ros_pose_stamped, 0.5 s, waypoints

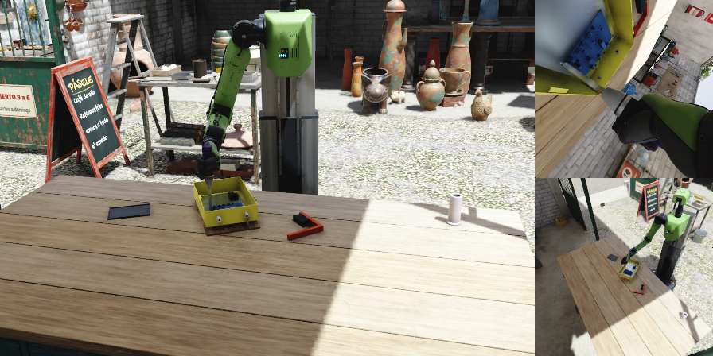R 585 -332 952, 74 -66 -14, 63 75 -19, 0, tips 37 65 102, 20 35 72, 6 34 71, -9 30 67. Base. Camera 2279 -59 1590, -93 -2 -37, -1 100 -3
pose: {position: {x: 0.5846, y: -0.3315, z: 0.9523}, orientation: {x: 0.201, y: 0.729, z: -0.289, w: 0.587}}
gripper: {position: 0.0000}
thumb: {thumb_x: 0.0367, thumb_y: 0.0652, thumb_z: 0.1018}
index: {index_x: 0.0196, index_y: 0.0351, index_z: 0.0719}
middle: {middle_x: 0.0058, middle_y: 0.0342, middle_z: 0.0711}
ring: {ring_x: -0.0086, ring_y: 0.0300, ring_z: 0.0671}
base: {forward: 0.0000, left: 0.0000, turn_left: 0.000}

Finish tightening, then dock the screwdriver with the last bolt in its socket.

pose: {position: {x: 0.5829, y: -0.3304, z: 0.9660}, orientation: {x: 0.202, y: 0.732, z: -0.286, w: 0.585}}
thumb: {thumb_x: 0.0339, thumb_y: 0.0715, thumb_z: 0.0982}
index: {index_x: 0.0216, index_y: 0.0450, index_z: 0.0529}
middle: {middle_x: 0.0052, middle_y: 0.0422, middle_z: 0.0542}
ring: {ring_x: -0.0101, ring_y: 0.0420, ring_z: 0.0501}
